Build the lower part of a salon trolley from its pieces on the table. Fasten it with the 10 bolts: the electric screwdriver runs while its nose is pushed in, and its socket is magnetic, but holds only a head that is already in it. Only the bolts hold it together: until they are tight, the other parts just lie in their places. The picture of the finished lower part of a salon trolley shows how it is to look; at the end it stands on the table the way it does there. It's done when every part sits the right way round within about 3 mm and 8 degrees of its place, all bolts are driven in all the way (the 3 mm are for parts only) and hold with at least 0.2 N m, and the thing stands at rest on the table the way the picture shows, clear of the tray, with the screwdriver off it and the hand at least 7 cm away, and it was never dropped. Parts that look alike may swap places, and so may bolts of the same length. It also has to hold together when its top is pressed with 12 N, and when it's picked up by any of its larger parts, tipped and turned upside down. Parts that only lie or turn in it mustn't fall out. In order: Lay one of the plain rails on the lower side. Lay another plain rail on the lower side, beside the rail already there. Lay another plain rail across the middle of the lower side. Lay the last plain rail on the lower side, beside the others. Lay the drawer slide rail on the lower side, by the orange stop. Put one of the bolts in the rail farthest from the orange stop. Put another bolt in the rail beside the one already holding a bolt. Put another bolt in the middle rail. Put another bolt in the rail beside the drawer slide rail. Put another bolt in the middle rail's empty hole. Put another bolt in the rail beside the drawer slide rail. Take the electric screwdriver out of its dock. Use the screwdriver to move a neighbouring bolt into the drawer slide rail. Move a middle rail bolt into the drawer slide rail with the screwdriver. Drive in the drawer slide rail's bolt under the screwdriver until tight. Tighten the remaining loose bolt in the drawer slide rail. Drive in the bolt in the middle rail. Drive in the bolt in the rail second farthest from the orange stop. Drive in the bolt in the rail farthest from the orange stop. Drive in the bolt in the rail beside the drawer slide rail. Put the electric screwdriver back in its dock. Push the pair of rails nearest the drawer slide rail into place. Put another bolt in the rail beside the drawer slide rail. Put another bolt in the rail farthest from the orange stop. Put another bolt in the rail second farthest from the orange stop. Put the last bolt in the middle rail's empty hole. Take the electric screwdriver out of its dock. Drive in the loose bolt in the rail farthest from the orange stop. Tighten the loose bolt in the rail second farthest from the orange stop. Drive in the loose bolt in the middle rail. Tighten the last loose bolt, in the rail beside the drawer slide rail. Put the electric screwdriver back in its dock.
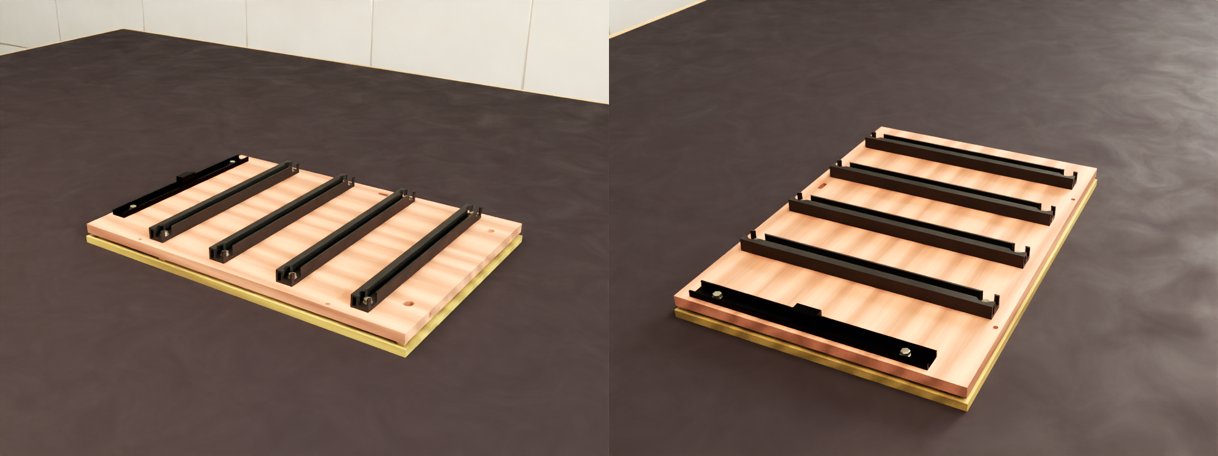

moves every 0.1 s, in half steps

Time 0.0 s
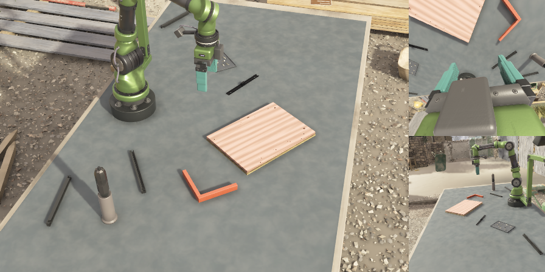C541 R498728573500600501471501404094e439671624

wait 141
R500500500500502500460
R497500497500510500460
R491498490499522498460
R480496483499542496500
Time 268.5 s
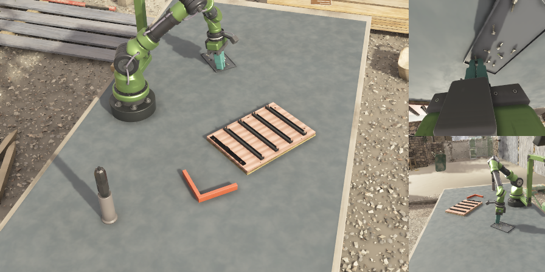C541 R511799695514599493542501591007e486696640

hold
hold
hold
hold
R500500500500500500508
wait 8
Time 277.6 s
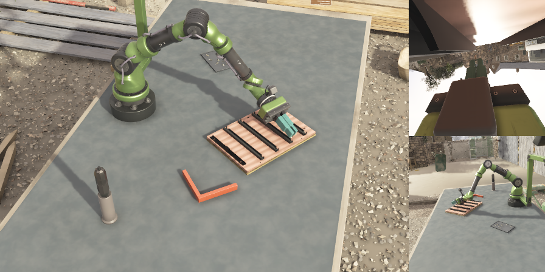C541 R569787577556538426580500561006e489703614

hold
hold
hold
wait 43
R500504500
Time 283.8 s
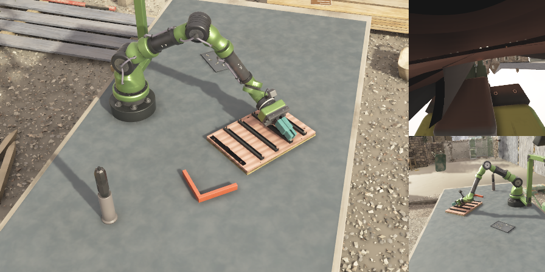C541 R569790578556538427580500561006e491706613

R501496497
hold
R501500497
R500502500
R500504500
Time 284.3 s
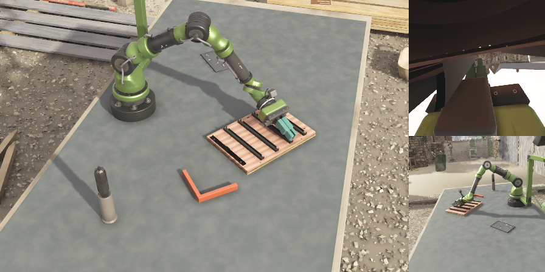C541 R569790577556538427580500561006e491706613

R500504500
R500502500
hold
hold
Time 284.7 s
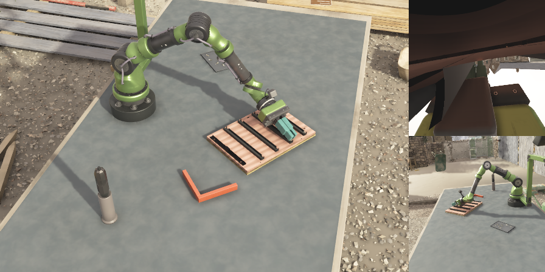C541 R569790577556538427580500561006e491706613

hold
R500500500
hold
hold
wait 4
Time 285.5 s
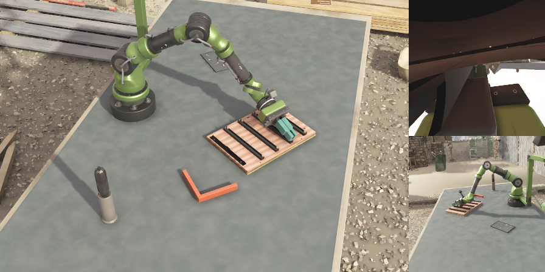C541 R569791577556538427580500561006e491706613

hold
hold
hold
hold
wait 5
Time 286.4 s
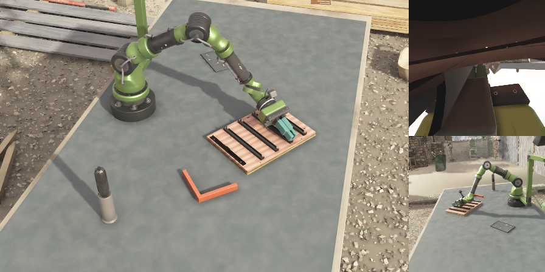C541 R569791577556538427580500561006e491706613

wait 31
R500500500500500500514
R500500500500500500505
hold
hold
hold
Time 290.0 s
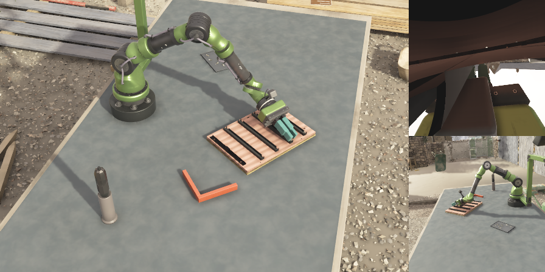C541 R569791577556538427580500561018e491706613

hold
hold
R500496500
R501492497
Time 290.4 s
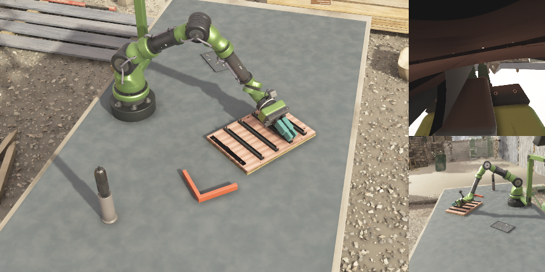C541 R569790577556538427580500561011e491706613

R501480502500502500500
R498468507501504502500
R489464524505516503500
R478468544510532505500
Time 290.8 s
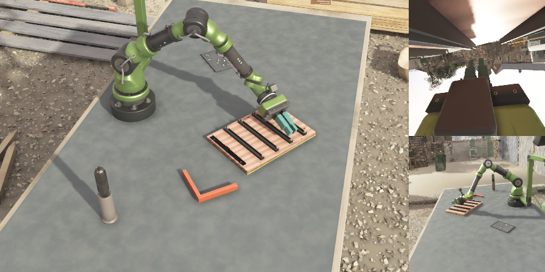C541 R568786578554539425581500558011e489702615

R467474569517548507500
R453484586522560510500e512504546
R447490600526566509500
R447492606527568506500
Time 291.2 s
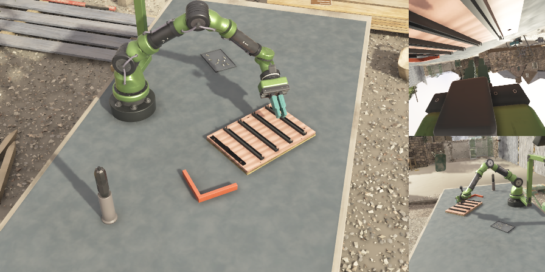C541 R560781593522552417597500526011e491702625

R450492610528568502500
R453492611527570498500
R455494610526570496500
R457498612525570492500e516526524
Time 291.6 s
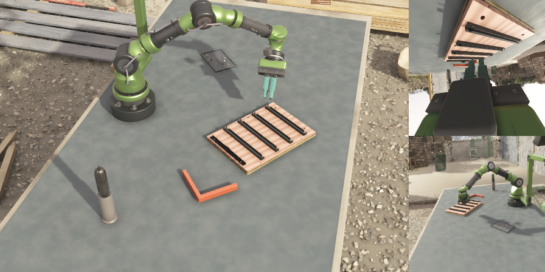C541 R549779619479569431596500470011e494706635

R457502612524570489500
R457504612523570487500
R456504610522570483500
R458504609519570480500
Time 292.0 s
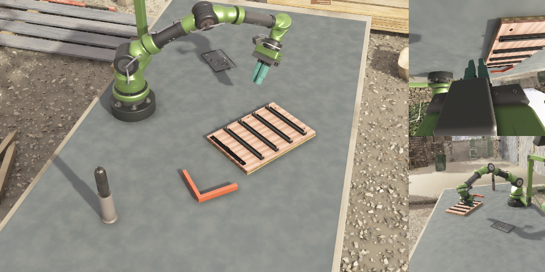C541 R540779643459582460570500428011e495708636

R461502610514570479500
R463504612512570477500e485476473
R465506611509570474500
R467508611506570473500
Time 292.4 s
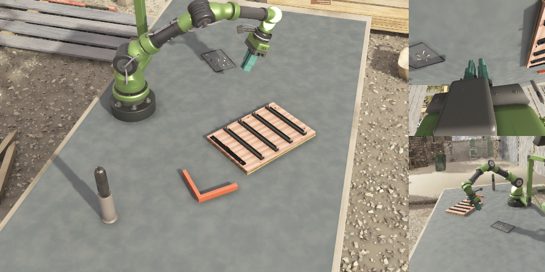C541 R531780666461591488526499404011e492703632

R469512610504570472500
R470518608502570472500
R470520606498570473500
R472522605494568475500
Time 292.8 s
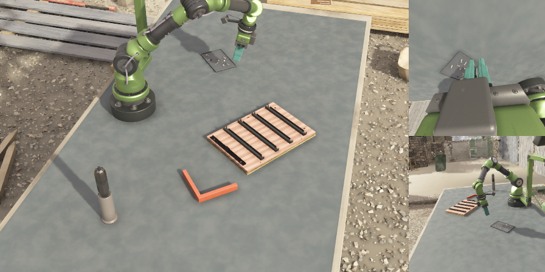C541 R525783686476597503482499402011e487696636

R474522600490566476500
R476522593489564476500e482494570
R481528575490552482500
R487536552492538488500
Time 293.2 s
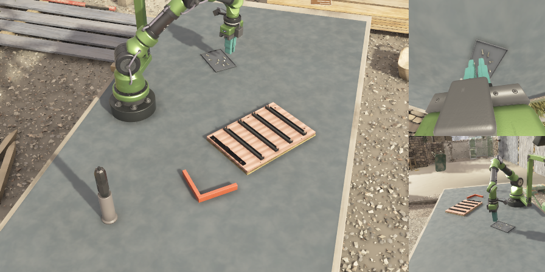C541 R519788708496600502437499422011e483695650

R492534530496522493500
R495526512
R498516501
R500508500500500500500
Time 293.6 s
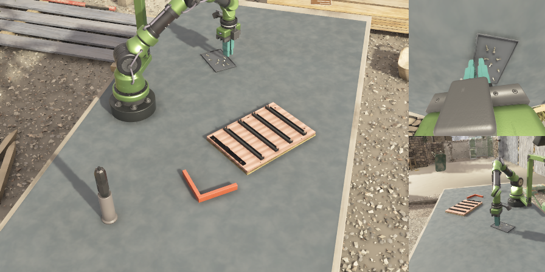C541 R518794712500600500430499429011e484697655

hold
hold
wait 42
R497502503
R492504507
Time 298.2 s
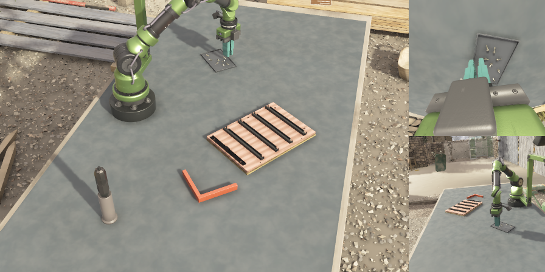C541 R518794712499600500429499429011e484697655

R483508514
R477510520500502500500
R475512522
R479514521500502500500
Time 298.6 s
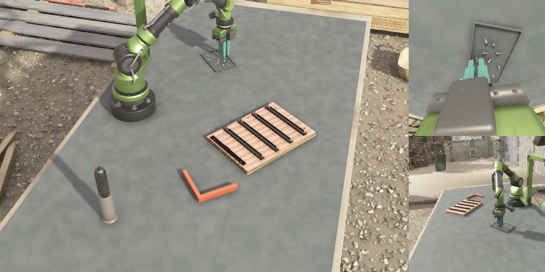C541 R514796716499600499429499430011e483698658

R486516515
R490516509
R497512503
R498508501
